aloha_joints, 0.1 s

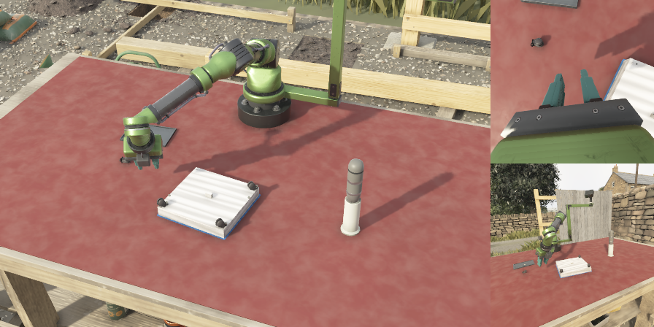R joints -10 62 -47 63 -16 106 -88, 444 -171 73, -45 -21 -87, -43 90 0, 33. Camera 1655 613 1116, -74 -31 -60, -37 93 -2
[-0.167, 1.084, -0.819, 1.101, -0.278, 1.852, -1.536, 0.35]

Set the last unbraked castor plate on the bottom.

[-0.266, 1.066, -0.833, 1.277, -0.397, 1.591, -1.634, 0.35]
